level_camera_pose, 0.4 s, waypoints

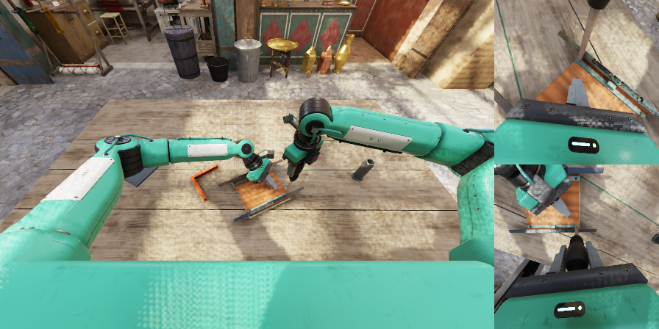R 161 462 337, 1 100 -1, 81 0 59, 37. L 110 620 366, 62 70 -36, -50 0 -87, 0. Base. Head 0 52. Camera 650, 0 79 61, 100 0 0
R540616334501600499581500559037 L527655342562570464450500413000 B500500500 E500500

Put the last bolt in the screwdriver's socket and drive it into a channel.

R540616335501600499581500559028 L527657342561571465450500413000
